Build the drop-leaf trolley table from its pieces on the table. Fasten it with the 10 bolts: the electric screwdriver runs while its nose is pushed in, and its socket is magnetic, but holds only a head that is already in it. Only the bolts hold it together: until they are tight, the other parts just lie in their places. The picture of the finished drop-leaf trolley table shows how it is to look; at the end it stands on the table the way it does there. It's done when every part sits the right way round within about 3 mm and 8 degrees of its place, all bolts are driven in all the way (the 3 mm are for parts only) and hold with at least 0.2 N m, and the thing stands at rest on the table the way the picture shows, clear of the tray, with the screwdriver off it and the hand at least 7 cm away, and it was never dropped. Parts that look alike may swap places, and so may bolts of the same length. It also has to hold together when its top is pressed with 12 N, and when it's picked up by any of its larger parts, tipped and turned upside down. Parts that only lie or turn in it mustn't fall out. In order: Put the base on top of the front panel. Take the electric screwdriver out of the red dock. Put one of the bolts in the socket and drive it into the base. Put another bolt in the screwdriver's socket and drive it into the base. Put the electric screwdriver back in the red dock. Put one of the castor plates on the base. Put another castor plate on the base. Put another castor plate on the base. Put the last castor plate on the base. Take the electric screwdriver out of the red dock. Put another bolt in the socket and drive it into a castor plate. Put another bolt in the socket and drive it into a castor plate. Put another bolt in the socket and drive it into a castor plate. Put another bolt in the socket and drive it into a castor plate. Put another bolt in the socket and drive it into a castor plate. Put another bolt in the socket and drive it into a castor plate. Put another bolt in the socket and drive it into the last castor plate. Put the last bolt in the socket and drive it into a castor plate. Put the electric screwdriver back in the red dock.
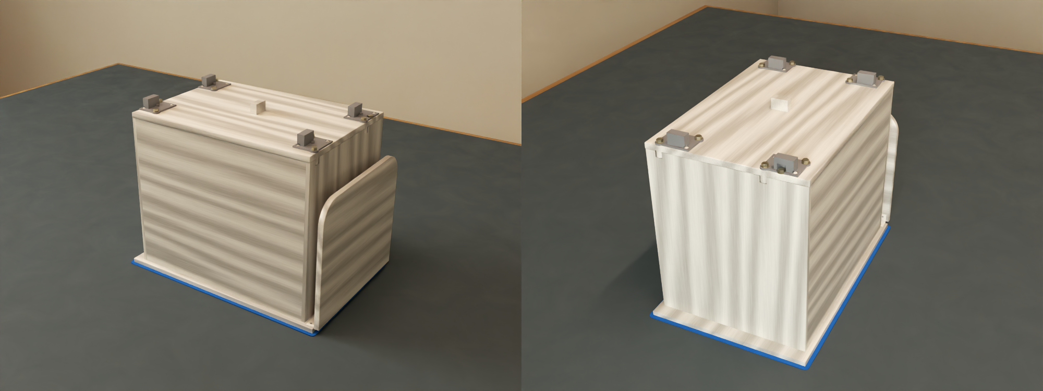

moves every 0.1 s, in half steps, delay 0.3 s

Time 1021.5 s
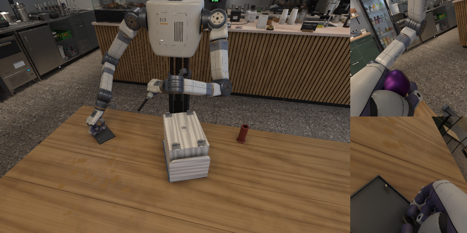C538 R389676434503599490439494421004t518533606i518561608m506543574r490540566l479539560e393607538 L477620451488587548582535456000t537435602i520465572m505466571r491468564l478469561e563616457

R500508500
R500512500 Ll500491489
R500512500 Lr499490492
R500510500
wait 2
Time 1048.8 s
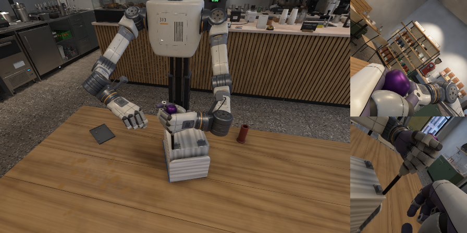C538 R468609368529594481579466449003t518533606i518560608m506544574r490541566l479539560e410590462 L487586371422492562562510578000t537435602i520465572m505466570r491468564l479469561e559601438

hold
Lr498490491
hold
hold
Lm502489486
hold
Lt497496498r499490492
hold
Ll500491488
hold
hold
hold
hold
Ll499491488
hold
hold
Lt498496498i501493482
hold
hold
Ll500491489
hold
Lm501489485
Ll500491488
hold
hold
hold
hold
Lm501489486
hold
hold
Lt497495497
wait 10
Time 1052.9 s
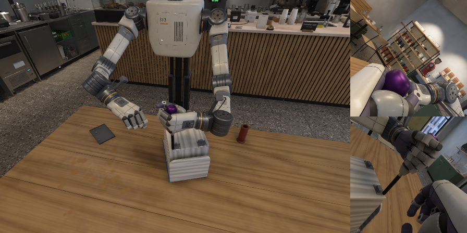C538 R468609368529594481579466449003t518533606i518560608m506544574r490541566l479539560e410590462 L487586371422492562562510578000t536435602i519465572m505466570r491468564l478469561e559601438

R497504499500502500500i500499500 L499510498
R492508506502506499500t500503499i500497499m500500499r500500499l500500499 L500502500t497496498
R483514516504512498500t500505497i501494497m500500497r500500497l501500497 L500490500i502493482
R471520528504522498500t500506497i501494497 L500478500
R458526540506530498500t500499501i500501501m500500502r500500501l500500501 L500468500
R450530550506534498500i499504502m500500502l500500502 L499452503496502502500
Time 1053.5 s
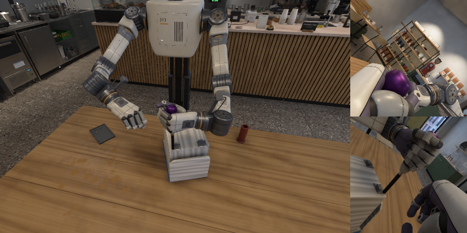C538 R467611369528594481576466445000t518536605i519558607m506543573r490541565l479539559e408591465 L487585371422492562562510578000t536435602i519465572m505466570r491468564l478469561e559602438

R446530556507536497500m500500502 L498456510489506500500l501491489
R446532556508538499500m500500501r500500501l500500501 L497468519485510500500
R445536554508540499500 L495482528480514500500
R447536553508540499500 L492494543475518498500t498495498
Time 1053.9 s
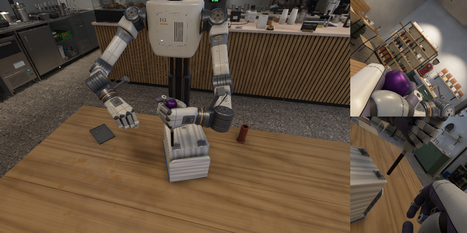C538 R457616378525594479562467428001t518535606i518559608m506543573r490540565l479539559e399597478 L487578371424492564563512577000t536435602i520465572m505466570r491468564l478469561e559600436

R445536554507538497500 L490500559471520497500
R447534553507538497500 L490506574469520498500
R447536553508538499500 L490510583470520500500
R447534553508538499500 L489512587470520500500
